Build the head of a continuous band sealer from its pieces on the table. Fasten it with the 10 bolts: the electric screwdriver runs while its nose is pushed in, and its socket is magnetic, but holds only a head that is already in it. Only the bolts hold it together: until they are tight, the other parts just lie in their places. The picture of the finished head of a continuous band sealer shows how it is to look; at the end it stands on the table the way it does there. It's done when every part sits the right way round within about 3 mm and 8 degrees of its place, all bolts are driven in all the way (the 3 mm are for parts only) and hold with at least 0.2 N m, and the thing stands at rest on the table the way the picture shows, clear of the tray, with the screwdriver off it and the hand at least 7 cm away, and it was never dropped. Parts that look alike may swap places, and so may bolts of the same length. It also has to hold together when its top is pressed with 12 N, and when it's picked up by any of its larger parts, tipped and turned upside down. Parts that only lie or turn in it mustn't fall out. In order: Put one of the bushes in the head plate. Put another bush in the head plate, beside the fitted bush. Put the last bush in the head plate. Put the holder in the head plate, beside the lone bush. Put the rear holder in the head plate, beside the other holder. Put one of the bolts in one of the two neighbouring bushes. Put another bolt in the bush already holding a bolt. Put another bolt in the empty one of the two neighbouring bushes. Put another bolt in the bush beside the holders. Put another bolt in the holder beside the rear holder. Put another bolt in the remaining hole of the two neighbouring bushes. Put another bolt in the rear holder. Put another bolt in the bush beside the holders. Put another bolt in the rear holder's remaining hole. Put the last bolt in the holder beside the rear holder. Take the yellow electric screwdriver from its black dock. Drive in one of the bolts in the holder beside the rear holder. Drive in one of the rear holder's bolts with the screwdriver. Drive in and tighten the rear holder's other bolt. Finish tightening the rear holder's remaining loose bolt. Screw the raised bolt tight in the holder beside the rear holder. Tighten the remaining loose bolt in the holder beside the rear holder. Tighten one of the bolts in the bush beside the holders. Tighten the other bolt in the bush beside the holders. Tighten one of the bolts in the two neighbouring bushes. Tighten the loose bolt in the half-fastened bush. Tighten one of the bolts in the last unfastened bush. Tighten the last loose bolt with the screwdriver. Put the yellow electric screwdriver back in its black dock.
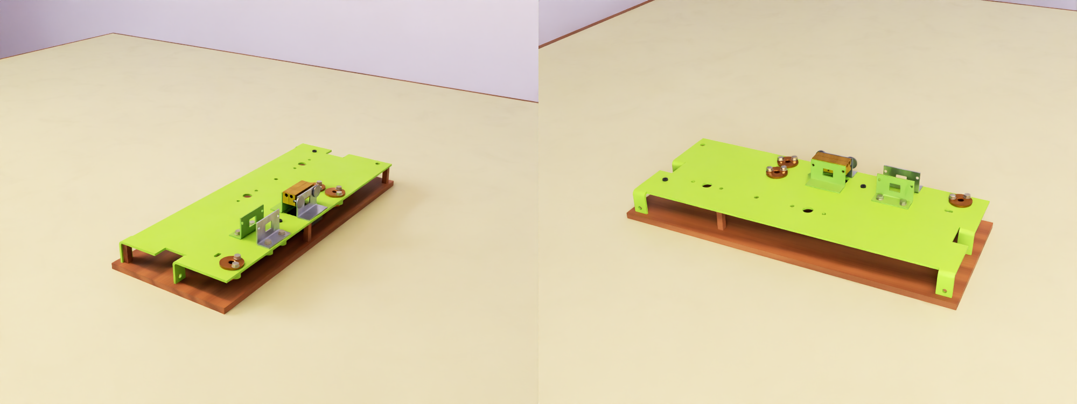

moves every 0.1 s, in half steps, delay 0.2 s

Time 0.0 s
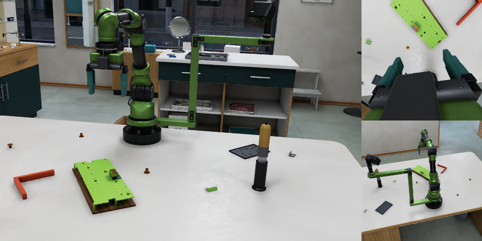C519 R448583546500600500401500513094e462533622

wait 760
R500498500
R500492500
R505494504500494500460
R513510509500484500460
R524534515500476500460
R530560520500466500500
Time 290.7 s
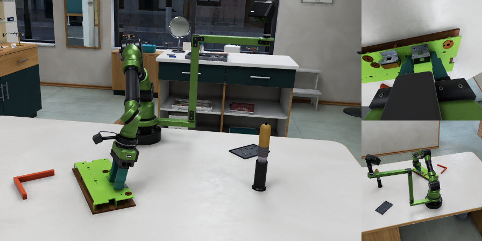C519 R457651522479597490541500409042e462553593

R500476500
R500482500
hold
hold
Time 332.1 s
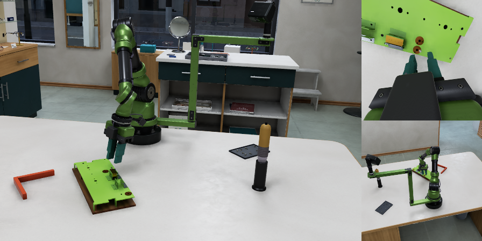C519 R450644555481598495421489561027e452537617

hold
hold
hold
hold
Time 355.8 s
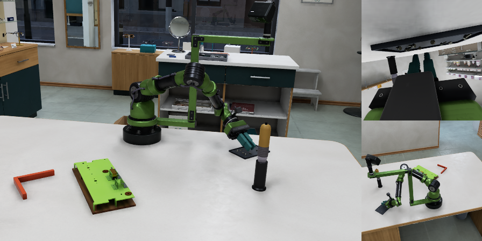C519 R582652613551550430580500560013e519575601

R500512500
R500508500
hold
hold
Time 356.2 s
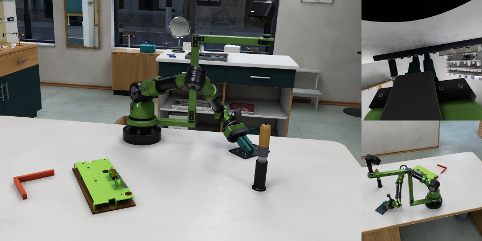C519 R582655613551550430580500559013e520578601

R500502500500500500487
hold
hold
hold
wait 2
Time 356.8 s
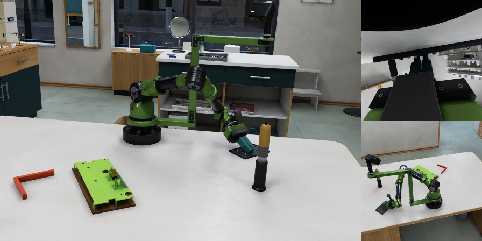C519 R582655613552550430580500560006e520579601

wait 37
R498496499
R497488497
R492478482496498502500
R482472463493496505500
R469476444489492506500e446476464
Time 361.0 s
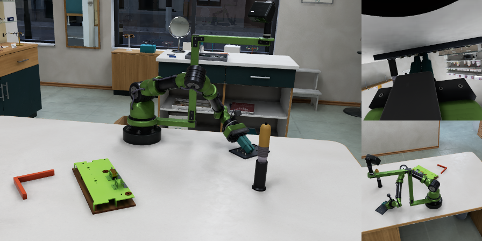C519 R582654613551550430580500559006e519578601

R458484429485490508500
R449488422484490510500
R444490420484490513500e424476466
R440492422485490514500
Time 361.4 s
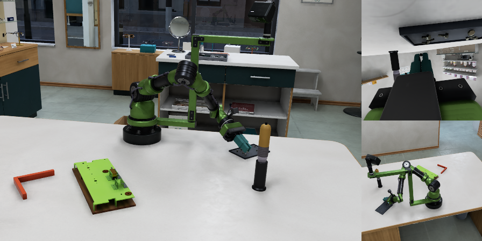C519 R577650604553548430578507563006e509572595

R438492425485490514500
R435492428487492515500
R432494431488492516500
R427494435490492518500
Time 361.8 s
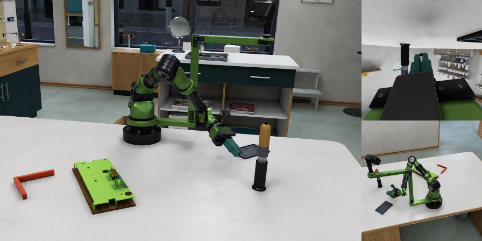C519 R564648587554545429571521567006e492566589

R424496438490492521500
R422498441492490522500
R419498444495492522500
R415496448498492524500
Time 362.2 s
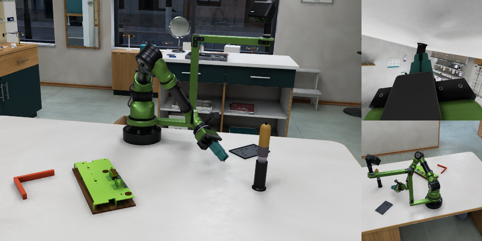C519 R547646571553546428562538569006e475558590

R414496452501492527500
R410498457504492530500
R409498461507492532500
R408498466511490533500
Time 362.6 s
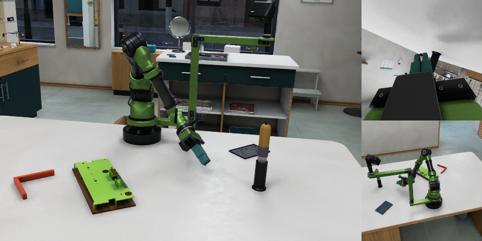C519 R529646559548553431549549572006e462548599

R404498470512490535500
R403498477516490537500
R405496482518490537500
R411496487520492535500
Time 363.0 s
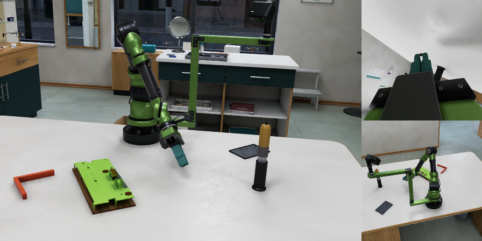C519 R509645552538569438530554578006e456539612

R416498491521490534500
R420500495522490535500
R422500499524490534500
R428502501525490532500
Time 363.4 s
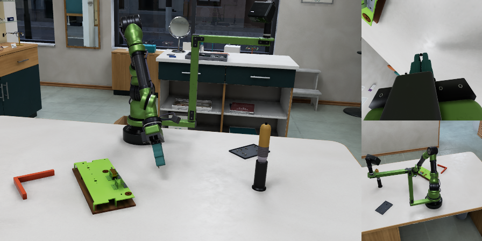C519 R489644548522584451510548587006e459534620

R428504504526492531500
R429504505526492531500
R433504508528490529500e500510476
R436506510528490529500
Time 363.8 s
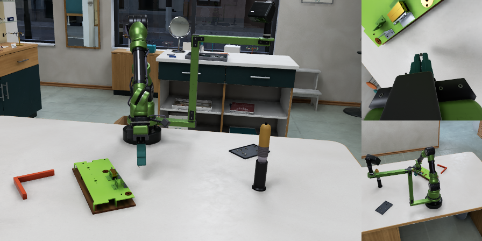C519 R473645548503595469493531595006e465534620

R439506513527492526500
R453508512523492520500
R465512510517494514500
R482514506509498508500
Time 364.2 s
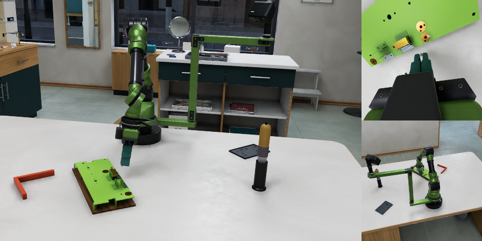C519 R459646551485598488482509598006e465536615

R493514502
hold
R500504500
R501500498500498500500
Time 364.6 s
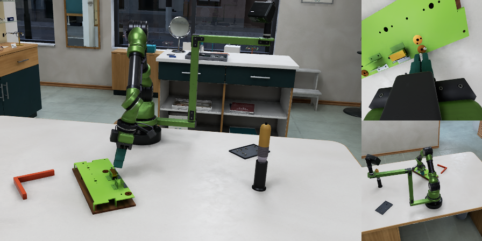C519 R454648552478598496479500598006e466539611

hold
hold
hold
hold
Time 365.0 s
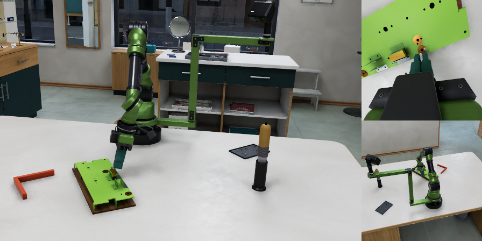C519 R454649552478598496478499598006e466539611

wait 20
R500504500
R499506502
R500506503
R500506500
R500506500
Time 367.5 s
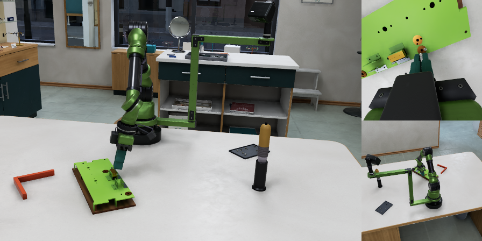C519 R454649552478598496478500598006e466539610

R500506500
R500506500
hold
hold
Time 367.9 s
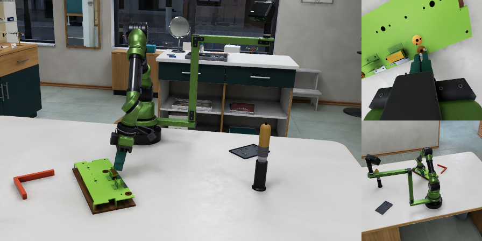C519 R454651552478598496478500598006e466539609

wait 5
R500500500500500500514
R500500500500500500504
R500498500
R500494500
R500488500
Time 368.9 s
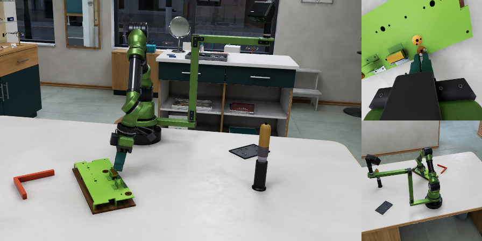C519 R454651552478598496478500598014e466540609

R500480500
R500476500
R500478500
R500482500500500500517
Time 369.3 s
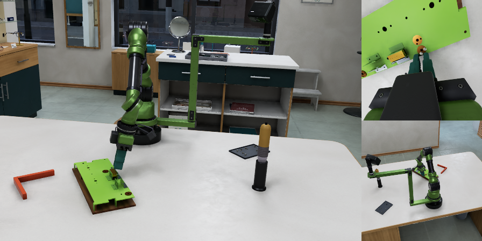C519 R454649552478598496478500598010e466539611

R500488500
hold
hold
R500500500
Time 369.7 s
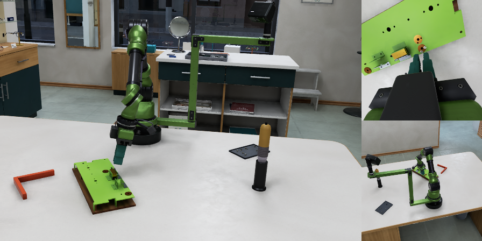C519 R454645552478598495478500598012e466537613

hold
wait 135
R501494498
R503486500502498501500
R514482502503488500500
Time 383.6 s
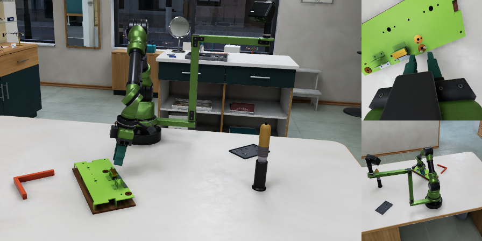C519 R454644552478598496478500598027e466537613

R529482504506472500500
R546488508511454499500
R565498511515438497500
R572504515515430497500
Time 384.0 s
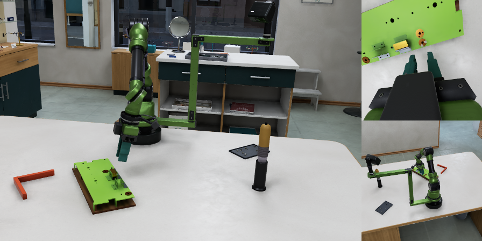C519 R458641552479598496464496593027e466536615

R575506514515428497500
R575504517514428496500
R577504518514428496500
R575504520514428496500
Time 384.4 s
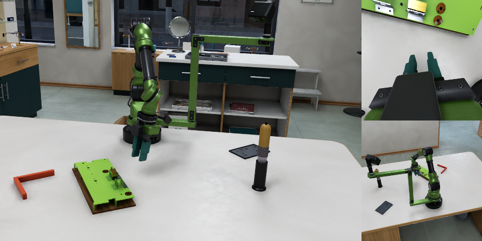C519 R474641555483598497423488562027e468536616

R575504520512428495500
R575504523512428495500
R577506527511428496500
R577506527510428495500e505506488
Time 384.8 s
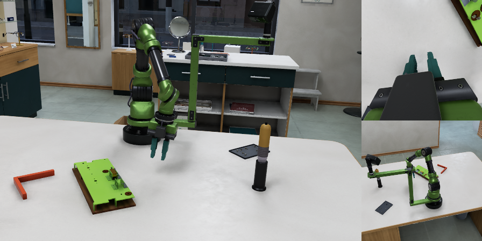C519 R490642560487599498402487512027e470536615

R576506528508428494500
R573504529508428494500
R575504533508428494500
R575506536508428494500
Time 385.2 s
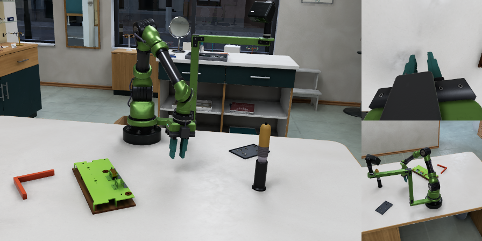C519 R507643566491600499410492458027e472538613

R574506537507426495500
R575506538505426494500
R575504538504428493500
R574504540504428493500
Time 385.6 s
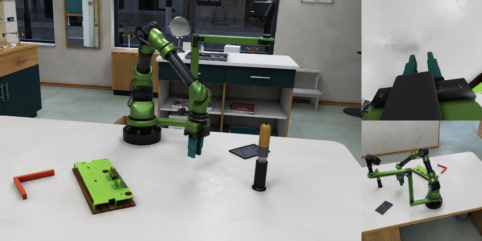C519 R523645574495600501445498417027e475540610

R573504544504428493500
R573504547504428493500
R571504546501428493500
R569506546499426492500e527524478
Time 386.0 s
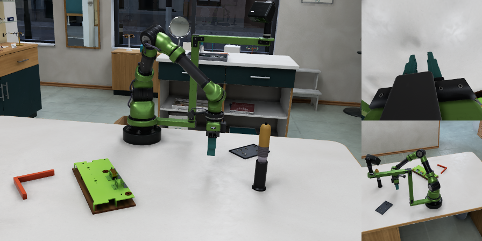C519 R537645582499600502489502401027e480543606

R569506549499426492500
R568504553499428492500
R566504555499428492500
R565506556498428490500
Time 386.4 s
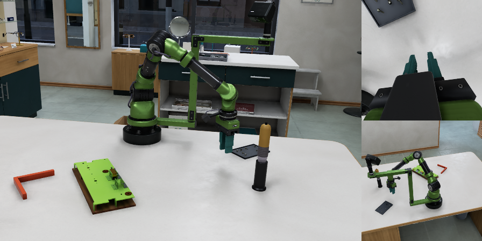C519 R554647593503600503550501413027e486548602

R567506557498428490500
R564506558497428492500
R560504559495428490500
R558504561494428489500
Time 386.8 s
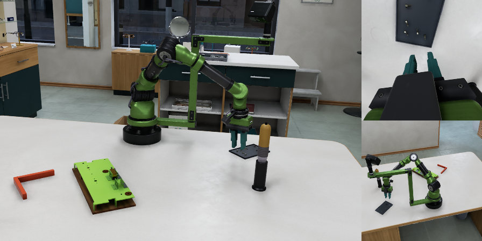C519 R567648604507600505584497446027e494553600

R557504562494428489500
R557504562494428489500
R554504563492428491500e543530508
R548506557492436491500
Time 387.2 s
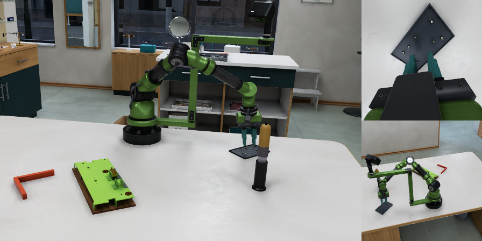C519 R581649619512599506599488504027e504558602

R538512548494448492500
R524514531497466495500
R510514513500484497500
R503508503
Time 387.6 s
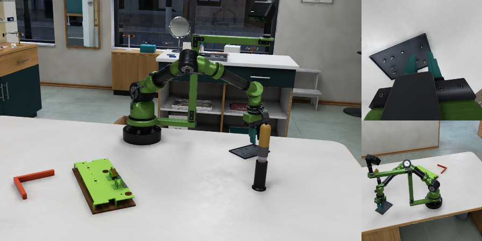C519 R590651631515599507587484547027e513564604

R500504500500500500500
hold
R500500500
hold
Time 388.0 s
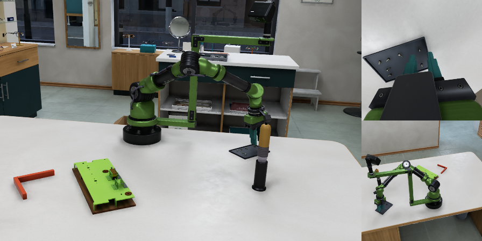C519 R591652631515599507585483550027e514566604

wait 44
R500502500500500500484
R500506500500504500500
R500512500500508500500
R500518500500510500500
R499520502500508500500
R499518502500506500500
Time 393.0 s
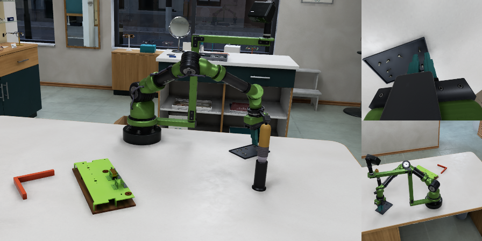C519 R591654631515599507586483547011e515566604

R500514500
R500508500
R500504500
hold
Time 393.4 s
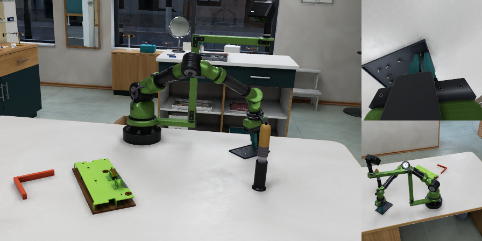C519 R591657631515599506589483543011e516567604

R500502500498500499489
hold
R500502500500500500500
hold
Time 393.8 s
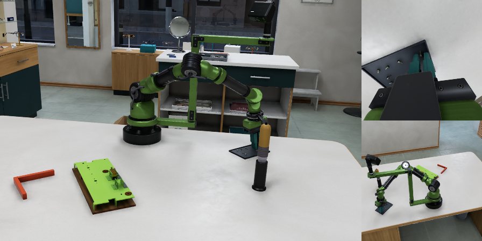C519 R591658631516599506589483543011e516567605

hold
hold
hold
hold
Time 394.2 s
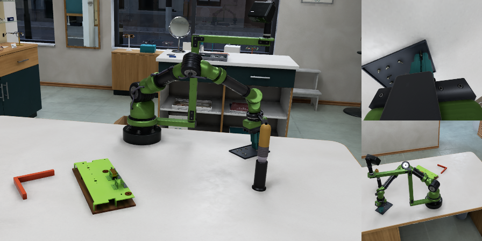C519 R591658631515599506589484543006e516567604

hold
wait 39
R501496498
R500488497
R489480485499504504500
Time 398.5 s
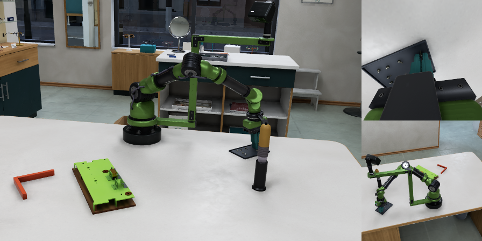C519 R591658631515599506589484544006e516567605

R473476467495510509500
R456478447494518513500
R444486430493522518500
R435492423490524521500
